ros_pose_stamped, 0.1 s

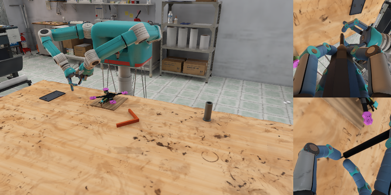R 419 -131 94, 11 66 -74, 99 -17 0, 10, tips 0 -12 112, 90 0 113, 0 11 112, -91 0 113. L 460 -45 188, -33 -66 -68, 73 -63 26, 27, tips 0 20 122, 21 0 122, 0 -20 122, -20 0 122. Base. Camera 1450 790 635, -83 -34 -44, -38 93 0
right_pose: {position: {x: 0.4190, y: -0.1309, z: 0.0943}, orientation: {x: -0.715, y: -0.600, z: -0.274, w: 0.233}}
right_gripper: {position: 0.0097}
right_thumb: {thumb_x: 0.0000, thumb_y: -0.0117, thumb_z: 0.1115}
right_index: {index_x: 0.0899, index_y: 0.0000, index_z: 0.1133}
right_middle: {middle_x: 0.0000, middle_y: 0.0114, middle_z: 0.1116}
right_ring: {ring_x: -0.0906, ring_y: 0.0000, ring_z: 0.1133}
left_pose: {position: {x: 0.4596, y: -0.0446, z: 0.1884}, orientation: {x: 0.853, y: 0.334, z: -0.296, w: 0.269}}
left_gripper: {position: 0.0269}
left_thumb: {thumb_x: 0.0000, thumb_y: 0.0200, thumb_z: 0.1216}
left_index: {index_x: 0.0205, index_y: 0.0000, index_z: 0.1216}
left_middle: {middle_x: 0.0000, middle_y: -0.0203, middle_z: 0.1221}
left_ring: {ring_x: -0.0198, ring_y: 0.0000, ring_z: 0.1219}
base: {forward: 0.0000, left: 0.0000, turn_left: 0.000}

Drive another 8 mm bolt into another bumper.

right_pose: {position: {x: 0.4187, y: -0.1319, z: 0.0923}, orientation: {x: -0.714, y: -0.600, z: -0.274, w: 0.233}}
right_gripper: {position: 0.0098}
right_thumb: {thumb_x: 0.0000, thumb_y: -0.0123, thumb_z: 0.1114}
right_index: {index_x: 0.0954, index_y: 0.0000, index_z: 0.1093}
right_middle: {middle_x: 0.0000, middle_y: 0.0111, middle_z: 0.1117}
right_ring: {ring_x: -0.0954, ring_y: 0.0000, ring_z: 0.1090}
left_pose: {position: {x: 0.4594, y: -0.0446, z: 0.1889}, orientation: {x: 0.855, y: 0.331, z: -0.297, w: 0.268}}
left_gripper: {position: 0.0123}
left_thumb: {thumb_x: 0.0000, thumb_y: -0.0048, thumb_z: 0.1057}
left_index: {index_x: -0.0154, index_y: 0.0010, index_z: 0.0947}
left_middle: {middle_x: -0.0010, middle_y: 0.0157, middle_z: 0.0952}
left_ring: {ring_x: 0.0153, ring_y: -0.0010, ring_z: 0.0969}
